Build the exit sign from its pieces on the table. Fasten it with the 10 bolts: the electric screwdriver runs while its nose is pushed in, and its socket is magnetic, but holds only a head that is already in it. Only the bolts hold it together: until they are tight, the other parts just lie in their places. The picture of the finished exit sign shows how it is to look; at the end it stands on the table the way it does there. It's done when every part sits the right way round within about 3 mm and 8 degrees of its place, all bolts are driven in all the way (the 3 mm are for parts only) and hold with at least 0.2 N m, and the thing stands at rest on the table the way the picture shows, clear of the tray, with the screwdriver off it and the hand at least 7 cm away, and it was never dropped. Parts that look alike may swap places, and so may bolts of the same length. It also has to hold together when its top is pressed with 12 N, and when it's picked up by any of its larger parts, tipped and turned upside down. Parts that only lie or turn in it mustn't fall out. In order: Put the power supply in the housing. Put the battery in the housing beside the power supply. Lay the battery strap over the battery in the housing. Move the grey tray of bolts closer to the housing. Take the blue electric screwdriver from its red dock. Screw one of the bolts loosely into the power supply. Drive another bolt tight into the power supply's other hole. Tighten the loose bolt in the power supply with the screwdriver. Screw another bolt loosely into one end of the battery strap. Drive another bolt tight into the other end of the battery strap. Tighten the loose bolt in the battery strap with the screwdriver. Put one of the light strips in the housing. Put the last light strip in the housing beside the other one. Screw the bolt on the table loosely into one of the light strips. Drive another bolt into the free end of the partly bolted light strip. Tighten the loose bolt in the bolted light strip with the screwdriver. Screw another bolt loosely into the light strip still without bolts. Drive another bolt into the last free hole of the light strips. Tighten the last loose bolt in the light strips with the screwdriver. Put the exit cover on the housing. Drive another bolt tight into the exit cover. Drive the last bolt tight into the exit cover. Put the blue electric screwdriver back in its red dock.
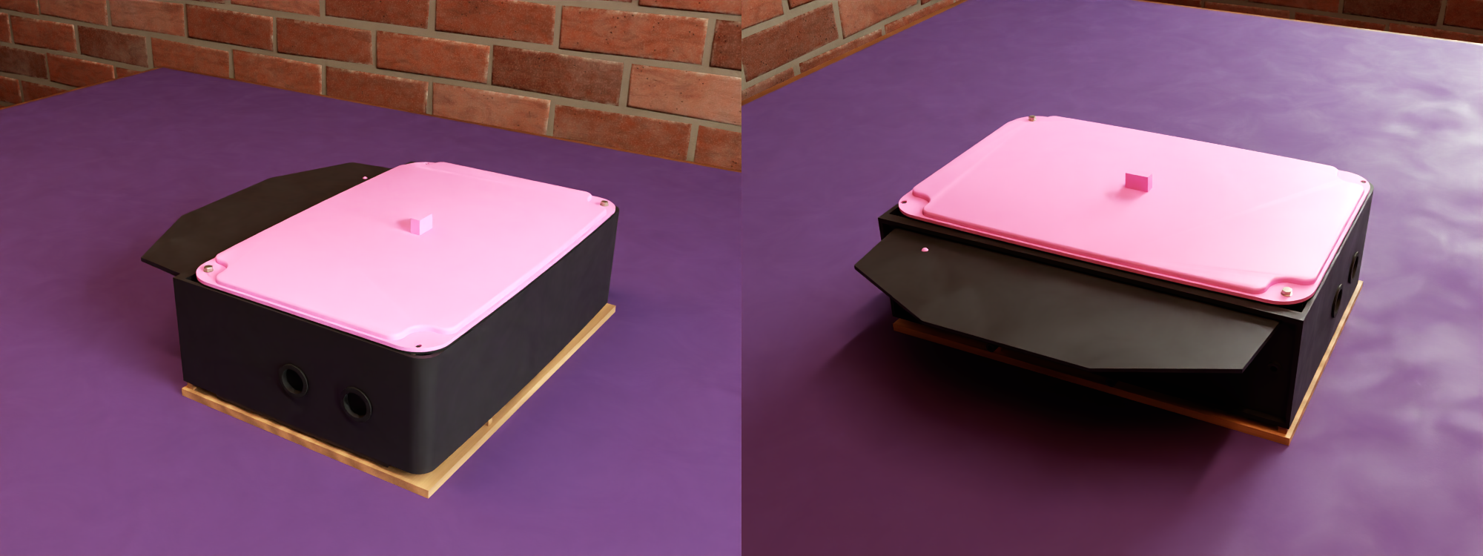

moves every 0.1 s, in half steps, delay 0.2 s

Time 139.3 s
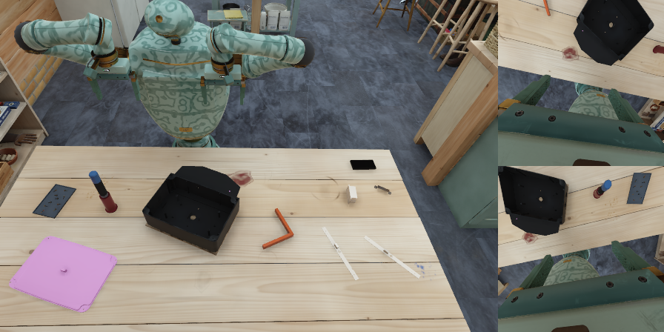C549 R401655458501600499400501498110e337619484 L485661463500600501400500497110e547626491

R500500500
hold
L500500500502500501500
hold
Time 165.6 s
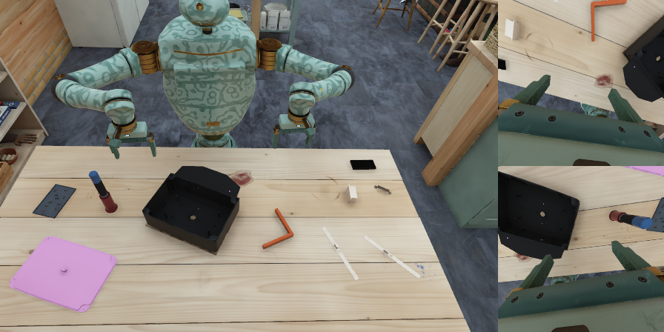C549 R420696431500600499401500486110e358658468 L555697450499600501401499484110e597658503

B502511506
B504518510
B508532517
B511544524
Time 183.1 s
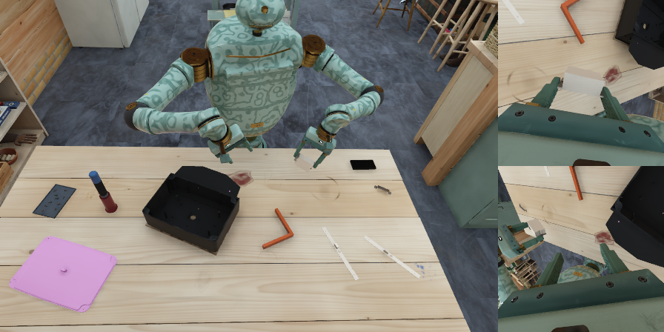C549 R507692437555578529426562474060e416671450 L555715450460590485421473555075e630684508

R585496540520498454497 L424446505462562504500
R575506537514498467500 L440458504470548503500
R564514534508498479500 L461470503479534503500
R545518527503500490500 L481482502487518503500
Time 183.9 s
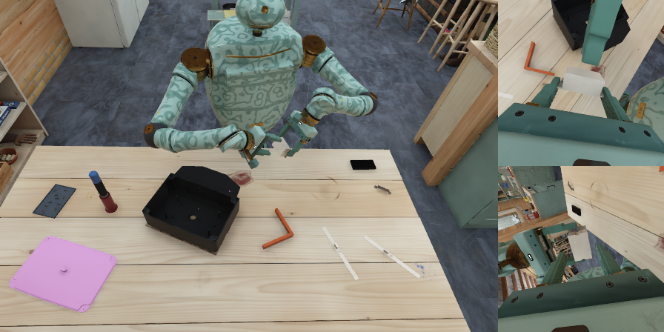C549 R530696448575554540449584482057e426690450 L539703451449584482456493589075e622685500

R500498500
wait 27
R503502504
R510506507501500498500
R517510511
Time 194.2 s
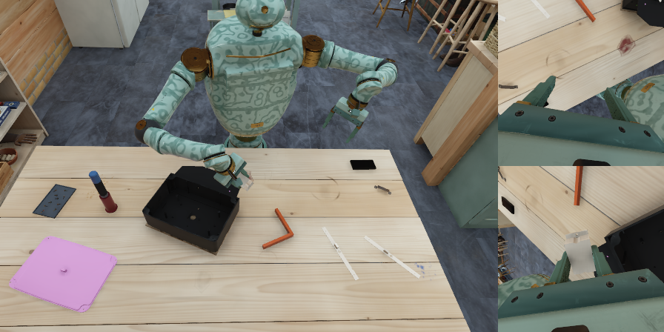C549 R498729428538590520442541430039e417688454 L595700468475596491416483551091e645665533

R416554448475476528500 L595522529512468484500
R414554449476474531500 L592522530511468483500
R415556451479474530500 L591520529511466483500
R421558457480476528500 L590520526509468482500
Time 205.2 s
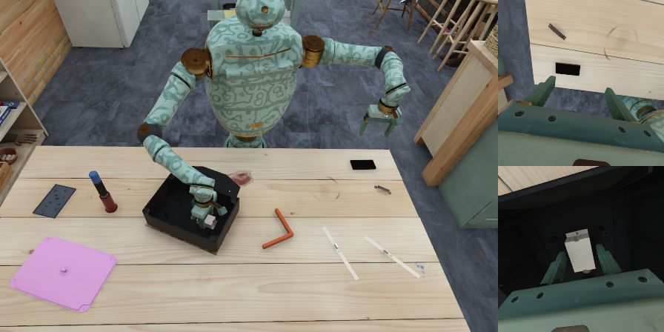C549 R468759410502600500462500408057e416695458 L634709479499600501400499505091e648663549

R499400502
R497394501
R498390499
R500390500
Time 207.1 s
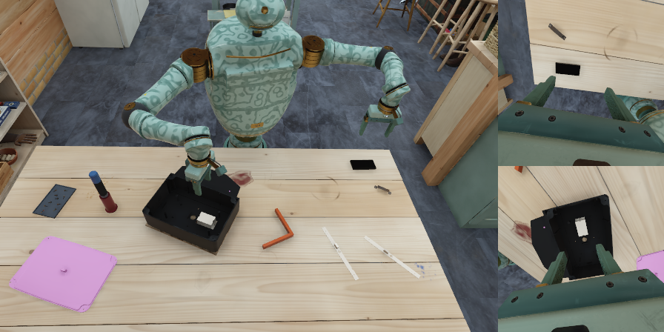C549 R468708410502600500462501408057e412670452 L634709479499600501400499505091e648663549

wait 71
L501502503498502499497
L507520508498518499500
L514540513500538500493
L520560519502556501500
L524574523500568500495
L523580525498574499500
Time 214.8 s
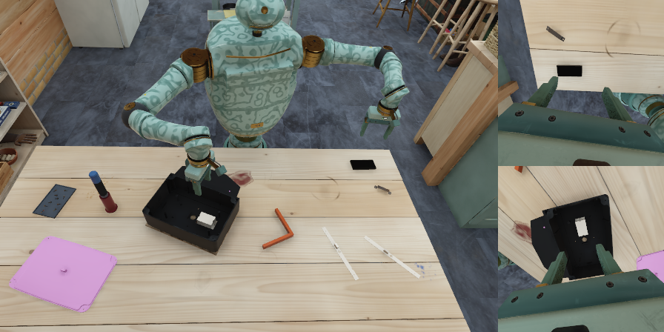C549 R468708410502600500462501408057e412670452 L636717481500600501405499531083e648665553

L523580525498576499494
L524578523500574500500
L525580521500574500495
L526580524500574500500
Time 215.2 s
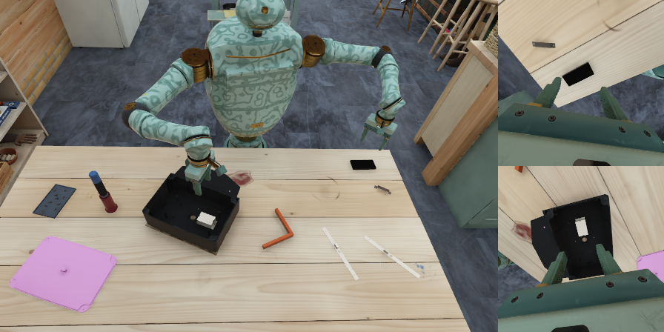C549 R468708410502600500462501408057e412670452 L641735486500600500437500577072e647668558

L527580527498572499497
L521564521498560499500
L515546514500544500500
L507524508500522500500
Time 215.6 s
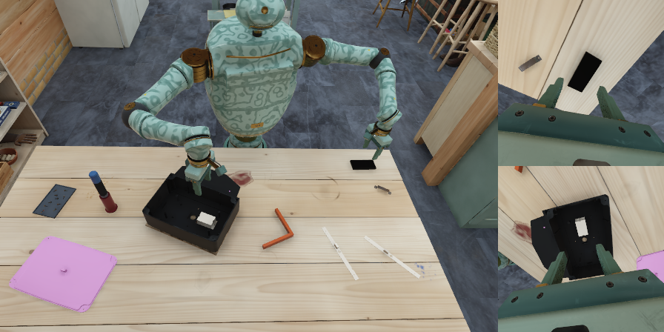C549 R468708410502600500462501408057e412670452 L646751490500600500479500598064e647670559

L501506503
L500498500498500499500
L500498500
hold
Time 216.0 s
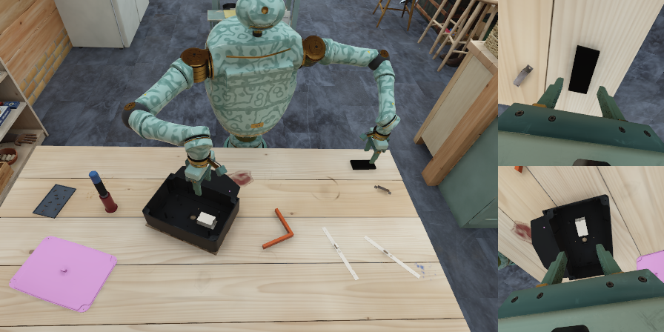C549 R468708410502600500462501408057e412670452 L647755491500600500493500600064e647671559

hold
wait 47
L497506501
L493522501502502501500
L490536502
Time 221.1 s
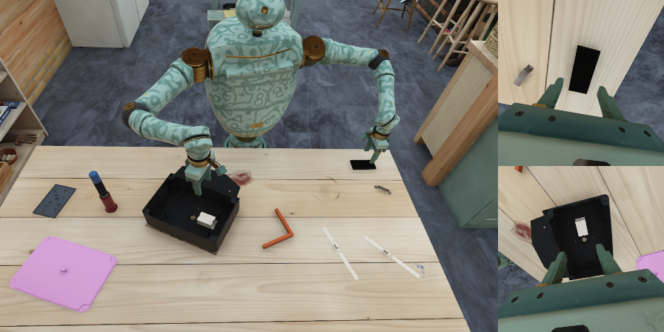C549 R468708410502600500462500408057e412670452 L647756491500600500493500600064e647671559

L490544502
L494542504
L496536503500500500500
L498530504
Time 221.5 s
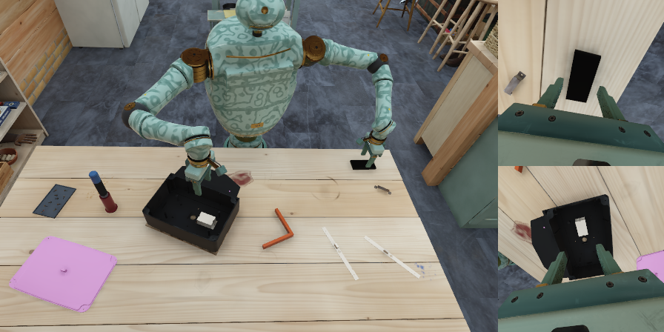C549 R468708410502600500462501408057e412670452 L645764492499600500494500600064e646675557

L499522502
L499514502
L499506502
hold
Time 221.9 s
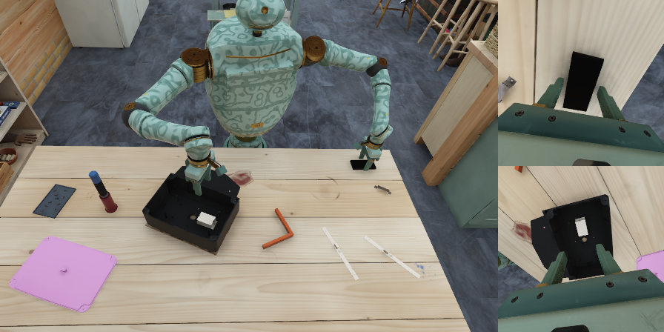C549 R468708410502600500462500408057e412670452 L645770492499600501494499600064e646678556

hold
L500498500500500500460
L500498500500500500460
L500500500500500500460
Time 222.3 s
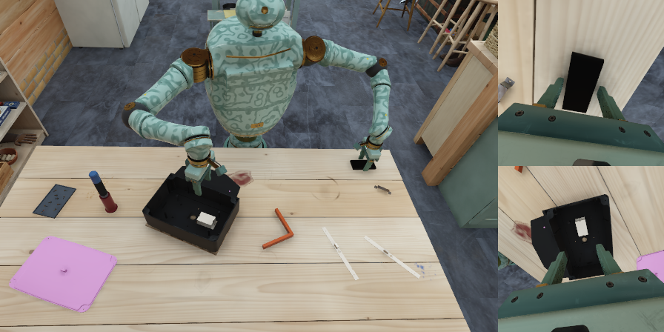C549 R468708410502600500462501408057e412670452 L645770492499600501494499600049e646678556

L499500502500500500490
L499500502500500500490
L500500500500500500490
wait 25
L500496500
L502484501
L500466500
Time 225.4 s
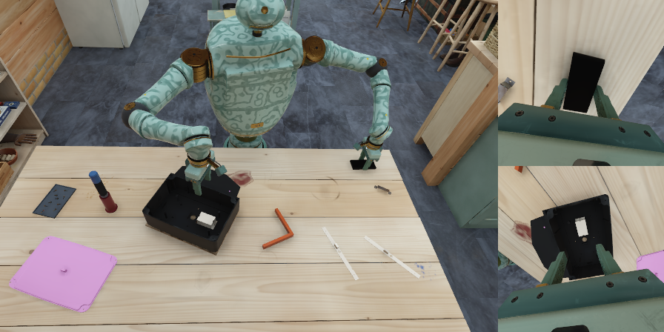C549 R468708410502600500462501408057e412670452 L645770492499600501494499600049e646678555

L499438497
L499420497
L499412497
L498410499
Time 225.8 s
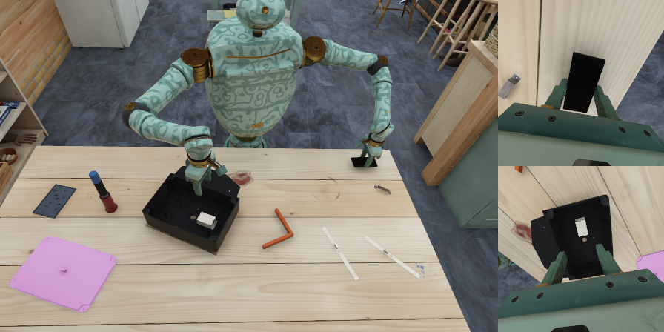C549 R468708410501600500462500408057e412670452 L645759492499600501494499600049e647673558

L500410500
L500416500
L500432500
L500452500
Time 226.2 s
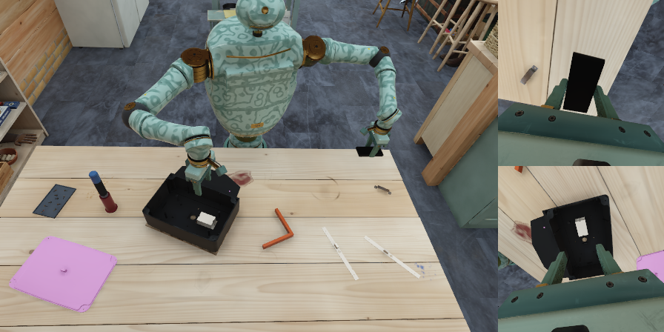C549 R468708410501600500462501408057e412670452 L645743492499600501494499600049e647667562

L500474500
hold
hold
hold
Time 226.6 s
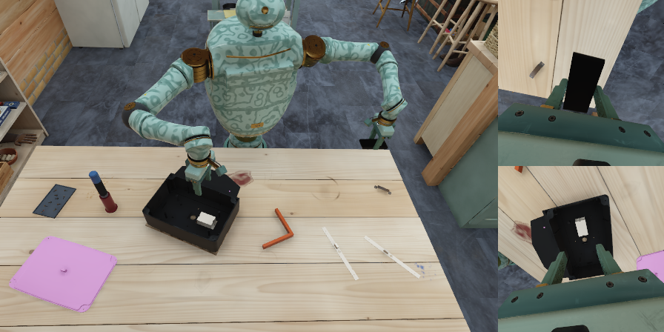C549 R469708410501600500462501408057e412670452 L645735492499600501494499600049e647665563

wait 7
B500499499
B499495490
B498486473
B496478456
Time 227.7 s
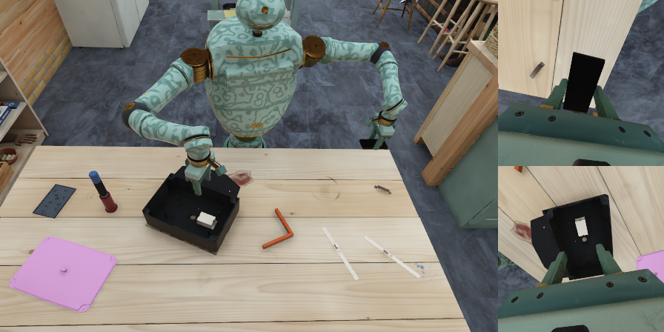C549 R466708410501600500461500408057e410670453 L644735490499600501495499600049e646665561

B495472445
B494469441
B494471444
B496477453
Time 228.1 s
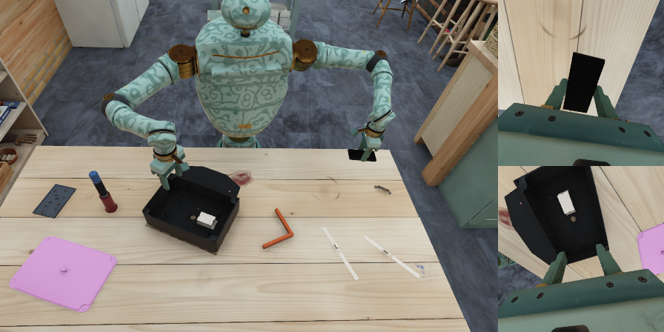C549 R428708419502600500445501417057e384670468 L617735465499600501513499599049e635665539

B498484469
B499492485
B500493486
B501486472
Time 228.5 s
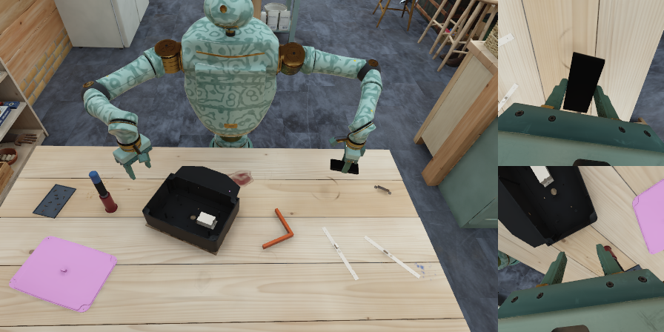C549 R412708425502600500438501421057e369670480 L604735456500600501521499598049e625665525

B502477456
B503471445
B503470441
B502472445
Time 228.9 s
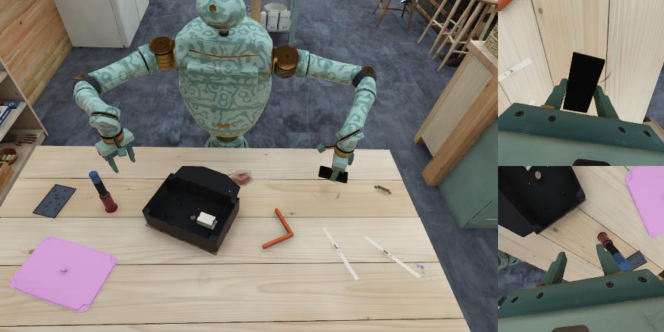C549 R388708434501600499429501429057e352670494 L583735442500600501532499595049e612665508

B502476455
B502484470
B501493487
hold
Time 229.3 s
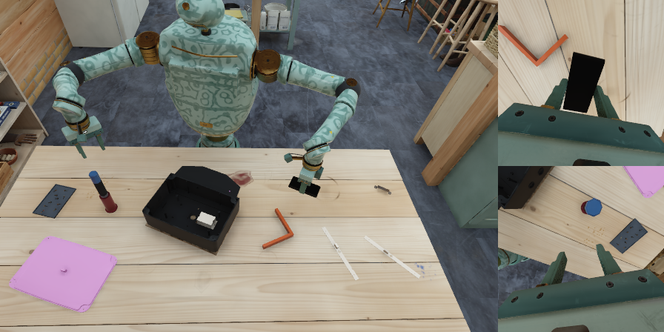C549 R362709448502600499420501440057e336670512 L556734429500600501545499589049e595665490

hold
hold
hold
hold
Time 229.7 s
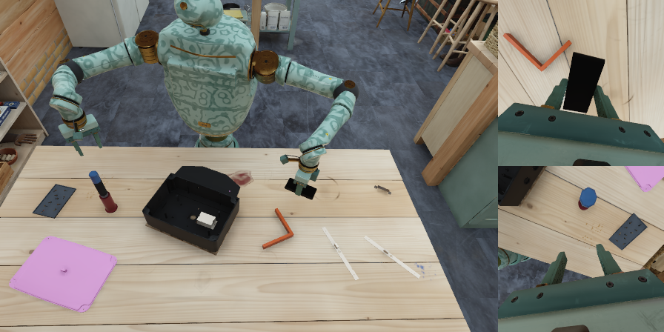C549 R363708448501600499420501440057e335670512 L557735429500600501545499589049e594665490

hold
hold
hold
hold
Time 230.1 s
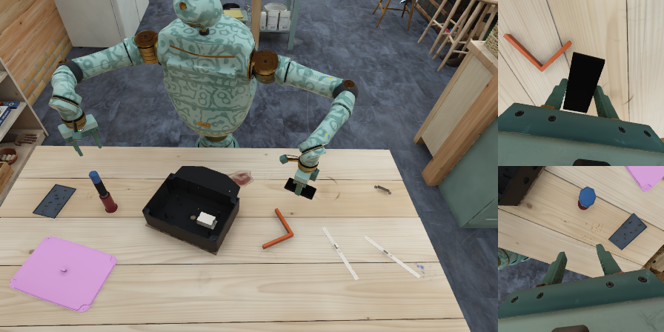C549 R363708448501600499420500440057e335670512 L557735429500600501545499589049e595665490

hold
hold
hold
hold
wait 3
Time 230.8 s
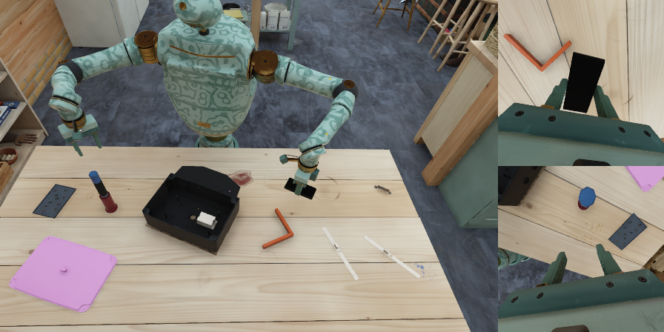C549 R363708448501600499420501440057e335670512 L557735429500600501545499589049e595665490

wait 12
L488496501
L464496500
L436496498
L413500495500498500500
L402502494
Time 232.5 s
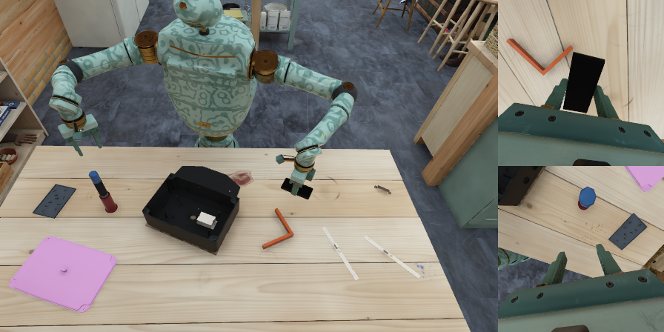C549 R363708448501600499420500440057e335670512 L547735428500600501545499589049e593668486

L401500493
L401498493499498502500
L398498494
L400500495500498500500
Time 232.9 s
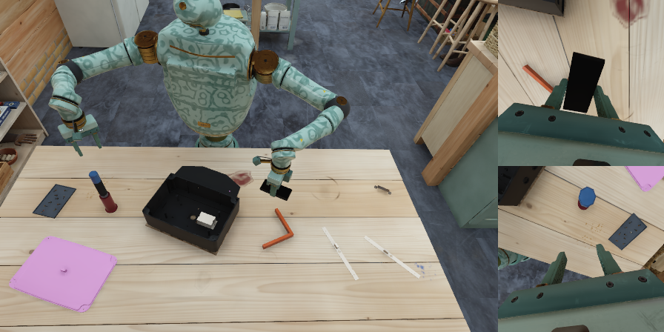C549 R363708448501600499420500440057e335670512 L528736427500600502543499590049e584676474

L400500495500498500500
L400498495
L402498494499498502500
L400498495
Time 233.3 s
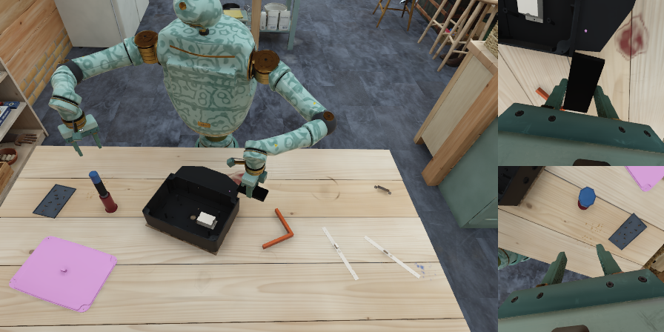C549 R363708448501600499420500440057e335670512 L503737426500600502542498591049e570682461

L398498494
L396498494498498499500
L400496495
L403494497499498502500
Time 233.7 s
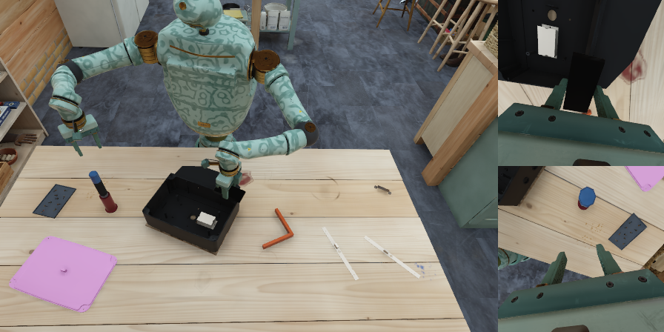C549 R363708448501600499420500440057e335670512 L481738424501600501541498591049e552684450

L404496495499498502500
L401498493
L398498494499498502500
L400504495
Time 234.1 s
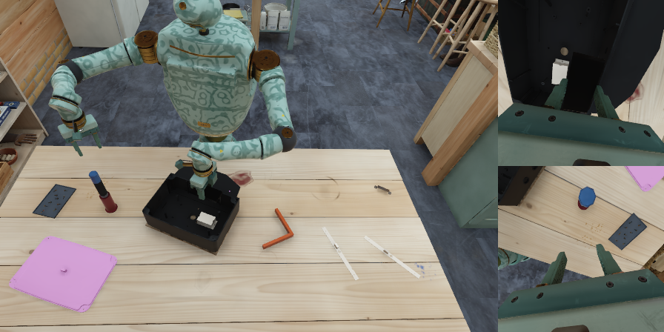C549 R363708448501600499420500440057e335670512 L459739423501600502539498592049e531685445

L404516495497498501500
L419536496
L444562497
L470574498
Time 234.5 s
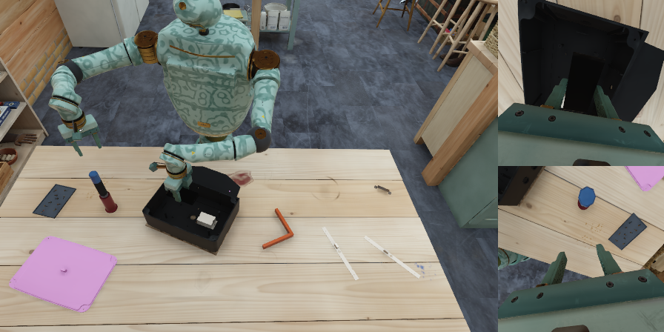C549 R363708448501600499420500440057e335670512 L441743422501600501538499592049e510687446

L489564499
L499540497
L503516499
hold
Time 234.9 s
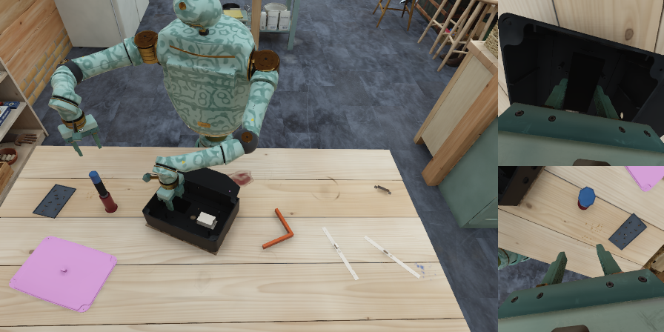C549 R363708448501600499420501440057e335670512 L437758422501600500538499592049e503693450

L502496501
hold
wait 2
L502494501500498500500
hold
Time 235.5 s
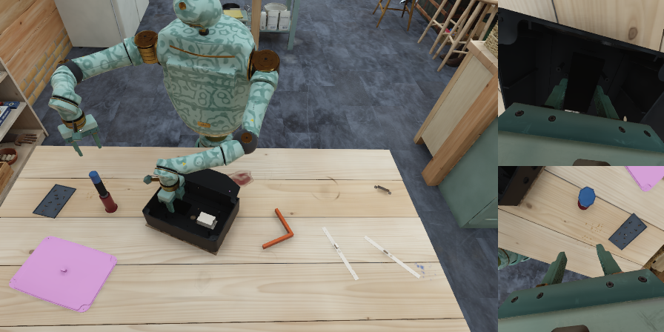C549 R363708448501600499420501440057e335670512 L437758422500600500538500592049e504694451

hold
L499496502
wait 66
L500498500
L499508502
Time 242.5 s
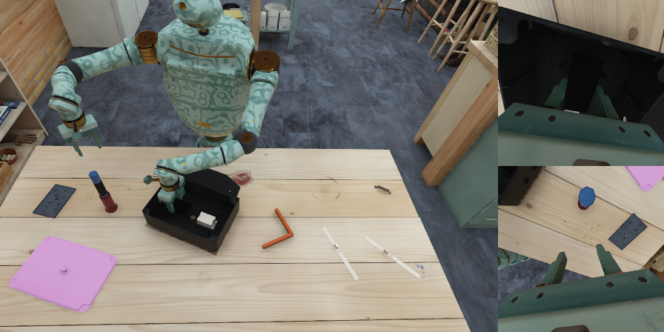C549 R363708448501600499420501440057e335670512 L437758422501600500537499593049e504694451

L498518504500502500500
L498524504
L499524502
L499516502
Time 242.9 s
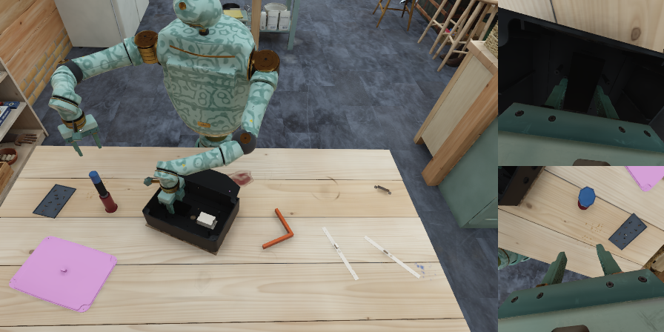C549 R363708448501600499420501440057e335670512 L436764422501600501538499592049e502696452

L500508500
L500504500
L502502501
hold
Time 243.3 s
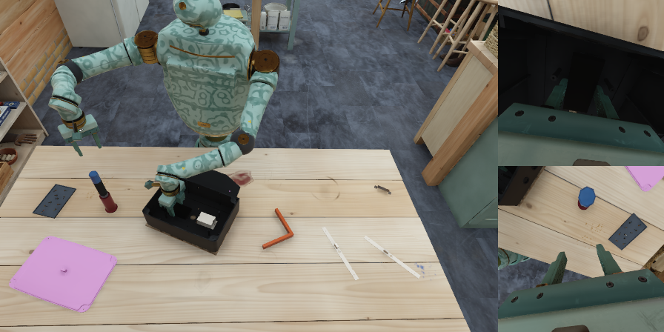C549 R363708448501600499420501440057e335670512 L436767422501600501538499592049e501697453

hold
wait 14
L499500502500500500515
hold
hold
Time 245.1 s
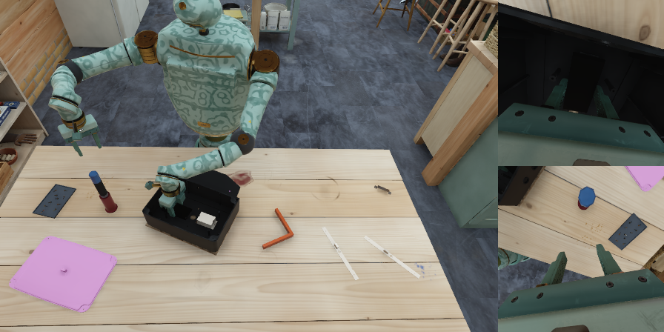C549 R363708448501600499420501440057e335670512 L436767422500600500538499592060e501697453

hold
hold
L502488501
L500474500
L500452500
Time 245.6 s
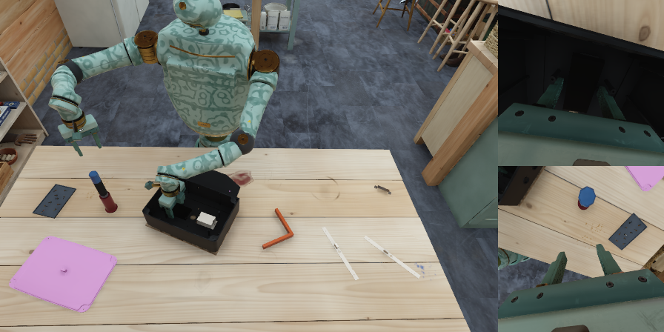C549 R363708448501600499420501440057e335670512 L436766422501600501538499592064e501697453

L499432502
L502418501
L501410503
L499408502
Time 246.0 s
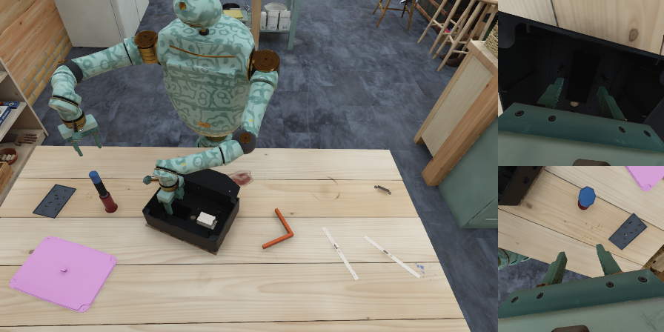C549 R363708448501600499420501440057e335670512 L436752422500600500538500592064e504692450

L502410501
L503410499
L500408500
L500406500
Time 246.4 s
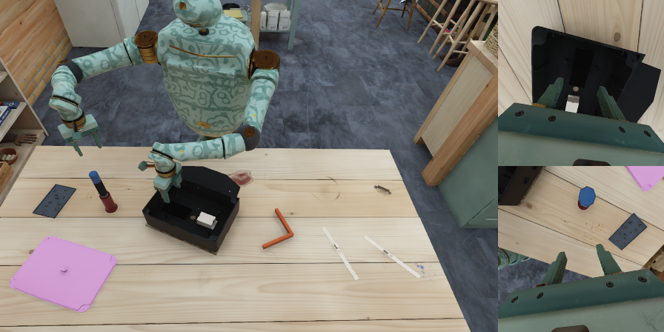C549 R363708448501600499420501440057e335670512 L436735422500600500538500592064e506681445

L500406500
L500418500
L500440500
L500466500
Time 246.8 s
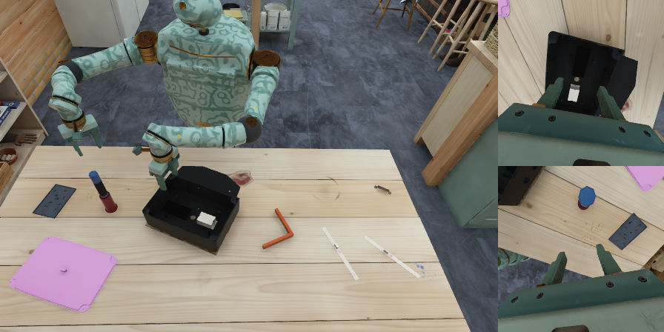C549 R363708448501600499420501440057e335670512 L436713422500600500538500592064e505668443

hold
hold
hold
hold
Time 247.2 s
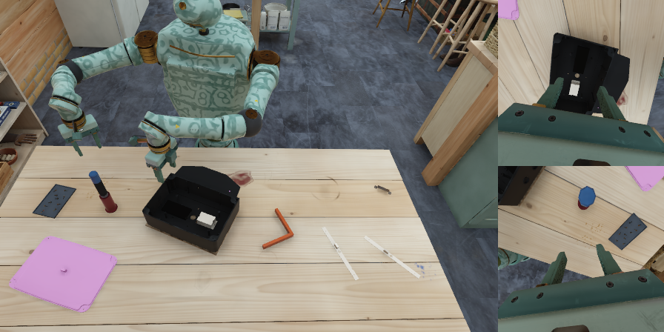C549 R363708448501600499420501440057e335670512 L436709422501600501538499592064e505665443

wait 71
B500503503
B498511511
B496524523
B494536535
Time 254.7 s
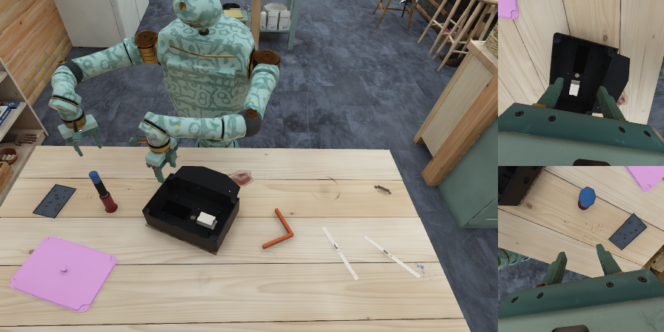C549 R366709446502600499421501439057e338670510 L439709421501600501537499593064e509665443

B492545543
B491550548
B491550549
B492547546
